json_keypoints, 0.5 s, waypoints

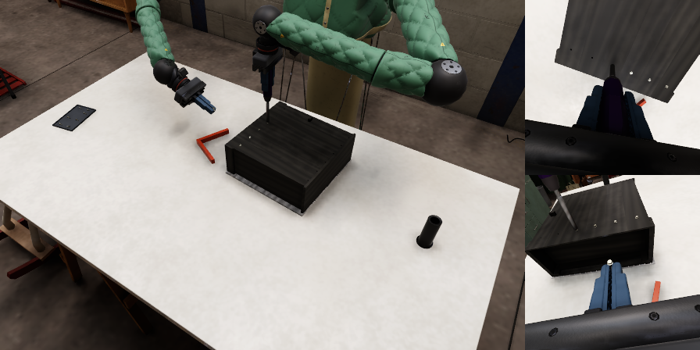R 661 -135 924, 1 91 -41, 100 -1 -1, 2. L 581 46 1042, -1 0 -100, 100 6 -1, 27. Base. Camera 1524 628 1758, -59 -38 -71, -54 84 0
{"right": {"points": [660.4, -244.7, 972.7, 650.1, -135.1, 923.7, 671.9, -135.3, 923.5]}, "left": {"points": [582.1, 45.6, 1162.1, 604.7, 47.1, 1041.9, 557.4, 44.3, 1042.3]}, "base": [0.0, 0.0, 0.000]}

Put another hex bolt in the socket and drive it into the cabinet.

{"right": {"points": [659.8, -245.1, 973.1, 650.3, -135.5, 924.0, 670.7, -135.7, 923.9]}, "left": {"points": [610.2, -11.7, 1212.3, 628.9, -10.4, 1092.3, 591.4, -12.5, 1092.3]}}
